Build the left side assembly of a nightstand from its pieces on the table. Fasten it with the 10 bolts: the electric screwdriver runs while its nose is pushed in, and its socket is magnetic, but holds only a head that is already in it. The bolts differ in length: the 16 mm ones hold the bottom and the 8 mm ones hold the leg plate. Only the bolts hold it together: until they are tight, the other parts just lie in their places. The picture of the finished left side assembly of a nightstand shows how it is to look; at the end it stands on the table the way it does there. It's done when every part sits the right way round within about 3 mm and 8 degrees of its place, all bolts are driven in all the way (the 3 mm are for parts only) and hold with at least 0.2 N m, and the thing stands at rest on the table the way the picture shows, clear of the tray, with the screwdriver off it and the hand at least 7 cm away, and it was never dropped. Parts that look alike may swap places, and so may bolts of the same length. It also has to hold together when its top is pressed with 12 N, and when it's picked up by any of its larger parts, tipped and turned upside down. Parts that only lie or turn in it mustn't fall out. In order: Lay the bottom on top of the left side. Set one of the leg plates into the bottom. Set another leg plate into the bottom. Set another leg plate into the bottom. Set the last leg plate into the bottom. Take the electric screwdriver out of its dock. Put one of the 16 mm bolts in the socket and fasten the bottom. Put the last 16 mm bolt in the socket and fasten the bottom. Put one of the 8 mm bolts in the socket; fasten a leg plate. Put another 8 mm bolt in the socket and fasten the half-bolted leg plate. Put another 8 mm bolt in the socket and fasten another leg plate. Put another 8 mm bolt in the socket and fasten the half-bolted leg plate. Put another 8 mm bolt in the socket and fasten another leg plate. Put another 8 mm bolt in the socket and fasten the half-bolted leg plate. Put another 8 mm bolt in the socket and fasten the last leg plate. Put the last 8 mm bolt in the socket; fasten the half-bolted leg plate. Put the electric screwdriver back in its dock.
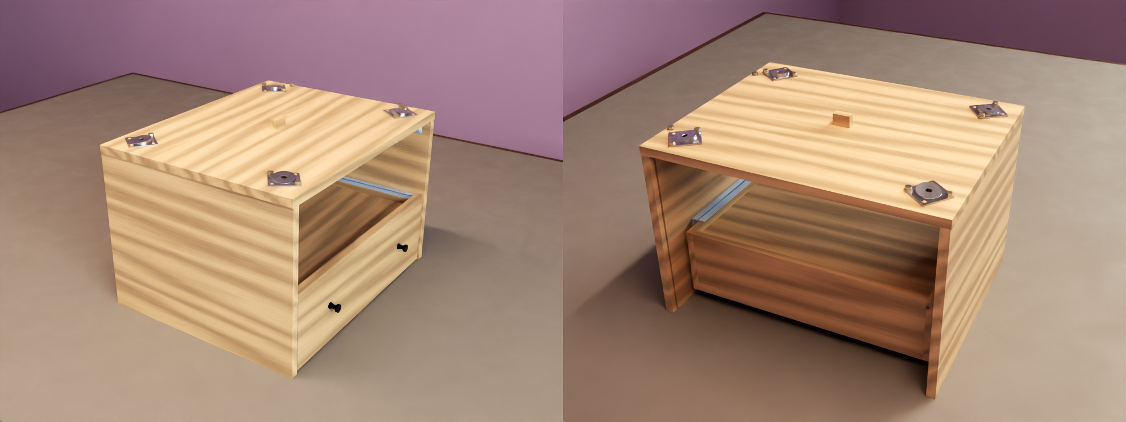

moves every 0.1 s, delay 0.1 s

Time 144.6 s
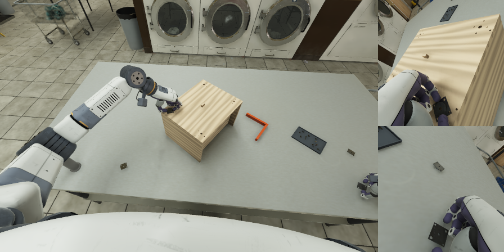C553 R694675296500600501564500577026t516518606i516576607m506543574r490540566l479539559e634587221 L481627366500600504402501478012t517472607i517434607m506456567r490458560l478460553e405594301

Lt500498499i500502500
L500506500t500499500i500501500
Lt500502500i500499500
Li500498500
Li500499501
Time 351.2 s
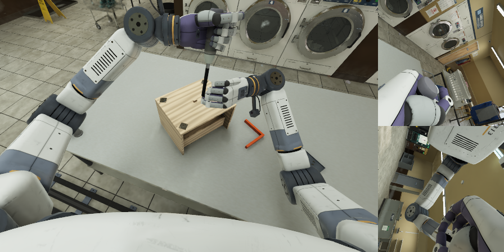C553 R512580338405519526469466411000t518541606i519554608m507545564r490542557l478542552e585613282 L530533340577489438437481425000t535435602i520462567m506463567r491468563l479469561e415578316

R500500500501493502500 L500501500
R500500501501488504500 Lm500492490
R500500502501485504500
R500500501501489503500e498489514 L499500500
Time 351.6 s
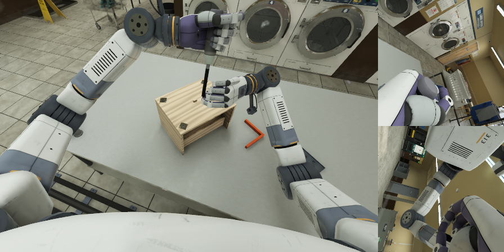C553 R512580338403515517479466408000t518541606i520554607m507545564r490542557l478542552e583612285 L530534340577489438437481425000t535435602i520462567m506463567r491468563l479469561e415578316

R500499500500501500500t501503499 Li501492489r499489491
R500499498499511497500
R501499497499513496500 L501500498m499492490
R501499498499512496500
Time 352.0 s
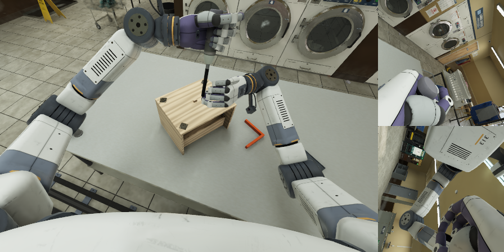C553 R511580338403515517478466409000t518541606i520554607m507545564r490542557l478542552e584610286 L530534340577489438437481425000t535435602i520462567m506463567r491468563l479469561e415578316

R500500500499511497500
R499500500499511497500
R499500499499511497500
R500499498499509498500
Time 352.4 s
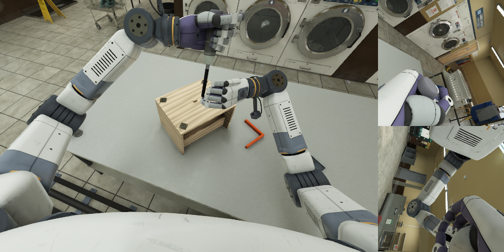C553 R512580339408521533462466414000t519541606i520554608m507545564r490542557l478542552e588613280 L530534340577489438437481425000t535435602i520462567m505463567r491468563l479469561e415578316

R501499499500500500500e503499499 L500500498
R501500501501493502500 Li500492490m500492490
R500500502
L500500501
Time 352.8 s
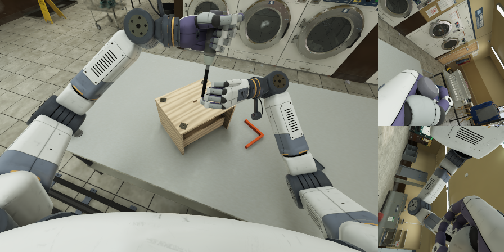C553 R512580339407520532463466413000t519541606i520554608m507545564r490542557l478542552e589613279 L530534340577489438437481425000t535435602i520462567m505463567r491468563l479469561e415578316

L501498500
L501496499
L501494501i501492489m501492490
L500493502
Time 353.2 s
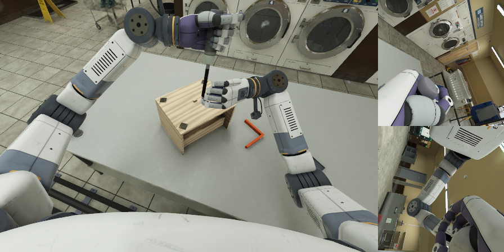C553 R512580339407520532463466413000t519541606i520554608m507545564r490542557l478542552e588613280 L530534340577489437437481425000t535435602i520462567m505463567r491468563l478469561e415578316

L501492502
Rt500503498 L501492502
L501492501
L500493501i502492489
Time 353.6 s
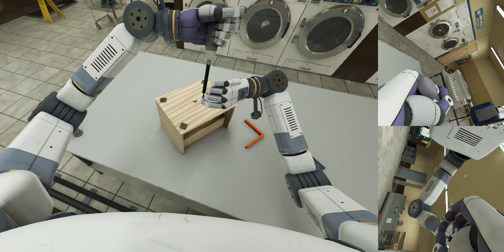C553 R512580339407520532463466413000t518541606i520554607m507545564r490542557l478542552e589613280 L530531341577489438437481425000t535435602i520462567m506463567r491468563l479469561e416576317

Ri500497499 L500496501t499494497l500492486
hold
Lr499489490
Rt500503499 Lm500492490
L500500499
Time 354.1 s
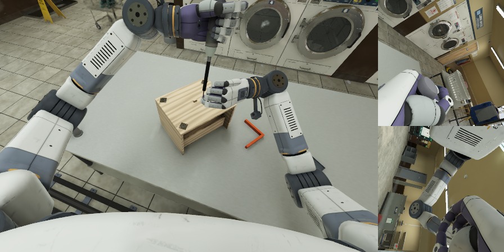C553 R512580339407520531463466413000t518542605i519553607m507545564r490542557l478542552e588613280 L530529341577489438437481425000t535435603i520462567m506463567r491468563l479469561e417575317

hold
Ri500497498l501500499
Rt500503498 Lt498494495m499492490
hold
Li501492490r499489491
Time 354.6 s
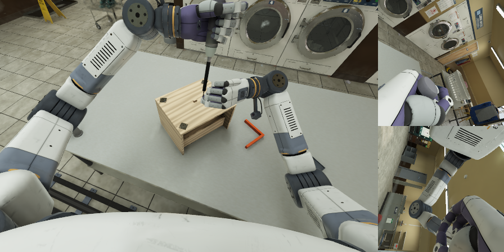C553 R512580339407520531463466413000t518542606i519552607m507545564r490542557l479542551e588613280 L530529341577489438437481425000t535434602i520462567m505463567r491468563l478469561e417575317

Rr499501500
hold
hold
Lt499495497
Lm500492490
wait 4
Lm501492490
hold
hold
Li500492489
hold
Lt499496497
Li501492489m500492490
hold
hold
hold
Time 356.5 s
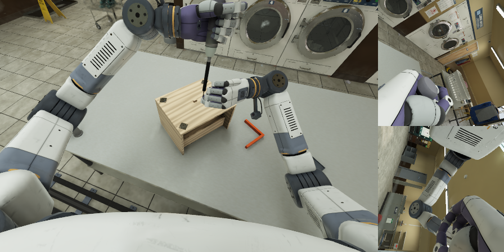C553 R512580339407520531463466413000t518542606i519552607m507545564r490543557l479542551e588613280 L530529341577489438437481425000t535435601i520462567m506463567r491468563l478469561e417575317

Lr498489491
hold
hold
Lt499496498m499492490
hold
hold
Lr499489491
Li502492489
Lm500492490
hold
Lt499495497
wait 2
Li501492489m501492490
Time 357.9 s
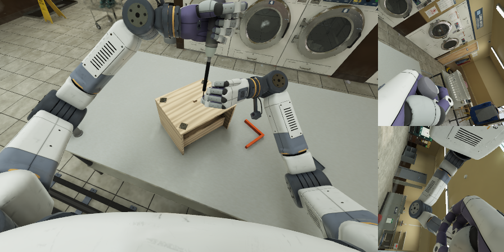C553 R512580339407520531463466413000t518542606i519552607m507545564r490543557l479542551e588613280 L530529341577489438437481425000t535435602i520462567m505463567r491468563l478469561e417575317

hold
hold
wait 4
Lm500492490
hold
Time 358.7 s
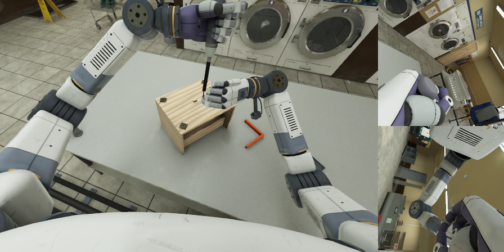C553 R512580339407520531463466413000t518542606i519552607m507545564r490543557l479542551e588613280 L530529341577489438437481425000t535435602i520462567m506463567r491468563l478469561e417575317

hold
hold
Lr499489490
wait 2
Lm499492490
Lt499495496
hold
Lr499489491
Lt499495497
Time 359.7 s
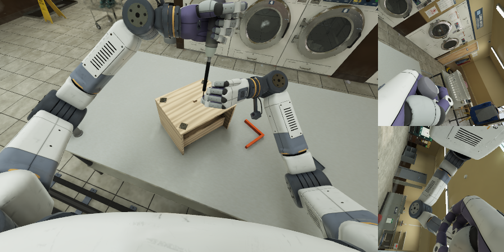C553 R512580339407520531463466413000t518542606i519552607m507545564r490543557l479542551e588613280 L530529341577489438437481425000t535434601i520462567m505463567r491468563l478469561e417575317

hold
Lm500492490
hold
hold
Li500492489
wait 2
Lm501492490
Li501492489
hold
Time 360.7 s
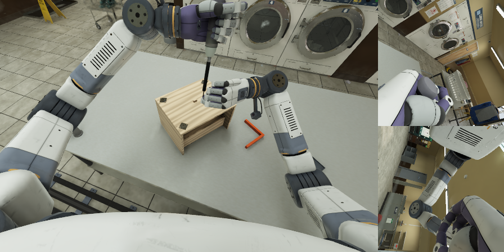C553 R512580339407520531463466413000t518542606i519552607m507545564r490543557l479542551e588613280 L530529341577489438437481425000t535435602i520462567m505463567r491468563l478469561e417575317

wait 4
Lm500492490
Li502492489
hold
hold
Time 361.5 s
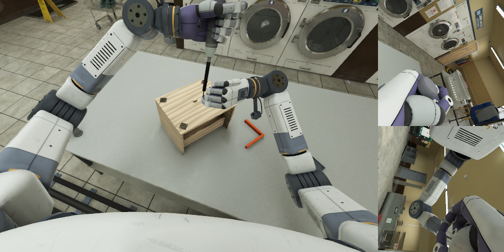C553 R512580339407520531463466413000t518542606i519552607m507545564r490543557l479542551e588613280 L530529341577489438437481425000t535435602i520462567m506463567r491468563l478469561e417575317

hold
Lt499495498
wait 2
Li501492489m499492490
hold
Lt498494496
hold
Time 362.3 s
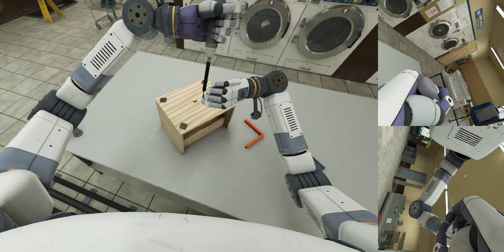C553 R512580339407520531463466413000t518542606i519552607m507545564r490543557l479542551e588613280 L530529341577489438437481425000t535435603i520462567m505463567r491468563l478469561e417575317

hold
hold
Lt499494496m500492490
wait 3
Ll501491487
Lt499494495
hold
Lm501492490
